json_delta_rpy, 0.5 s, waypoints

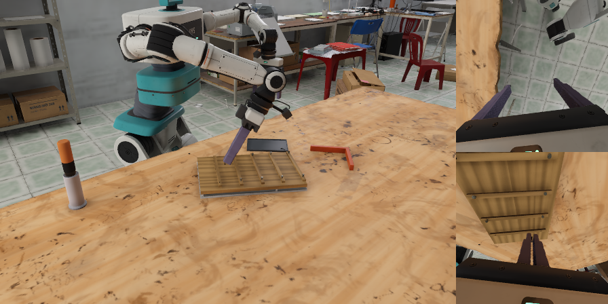R 439 -408 86, -40 -30 -87, 31 -93 18, 6. L 376 299 62, 0 0 -100, -97 23 0, 116. Base. Camera 751 -1279 580, -30 84 -45, 94 34 0

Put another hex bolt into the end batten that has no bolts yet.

{"right": {"position": {"x": 0.8, "y": -42.0, "z": -24.3}, "rotation": {"roll": 7.2, "pitch": 9.1, "yaw": 7.5}, "grip": 0.00}, "left": {"position": {"x": 0.8, "y": -0.8, "z": -0.2}}}
